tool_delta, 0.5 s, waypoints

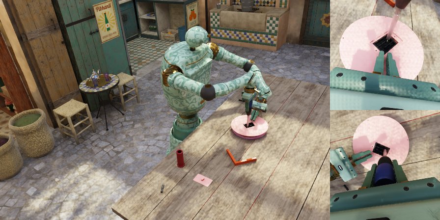R 421 993 1493, 0 100 0, -63 0 -77, 37. L 469 1121 1545, -52 57 -63, -77 0 63, 8. Base. Camera 1173, -6 54 84, 99 11 0

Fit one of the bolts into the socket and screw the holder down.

R501500501500500500483 L499500500500500500501 B500500500
